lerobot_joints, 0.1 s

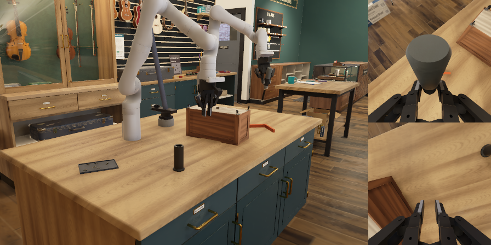R joints 17 22 3 101 -1 56 -33, 466 -219 192, 0 0 -100, -32 -95 0, 22. L joints 7 10 45 110 -42 64 -81, 472 402 288, 37 -34 -87, -68 -74 0, 30. Camera 1226 -1304 464, -62 75 -24, 77 64 1
{"right_j1.pos": 17.1, "right_j2.pos": 22.3, "right_j3.pos": 2.5, "right_j4.pos": 101.5, "right_j5.pos": -1.0, "right_j6.pos": 56.4, "right_j7.pos": -32.7, "right_grip.pos": 26, "left_j1.pos": 6.9, "left_j2.pos": 10.5, "left_j3.pos": 44.6, "left_j4.pos": 109.6, "left_j5.pos": -42.0, "left_j6.pos": 63.5, "left_j7.pos": -81.0, "left_grip.pos": 35}

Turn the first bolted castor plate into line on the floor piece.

{"right_j1.pos": 23.2, "right_j2.pos": 24.5, "right_j3.pos": 6.2, "right_j4.pos": 95.9, "right_j5.pos": -2.8, "right_j6.pos": 59.9, "right_j7.pos": -44.7, "right_grip.pos": 26, "left_j1.pos": 6.8, "left_j2.pos": 10.4, "left_j3.pos": 44.6, "left_j4.pos": 109.6, "left_j5.pos": -42.1, "left_j6.pos": 63.6, "left_j7.pos": -80.9, "left_grip.pos": 0}
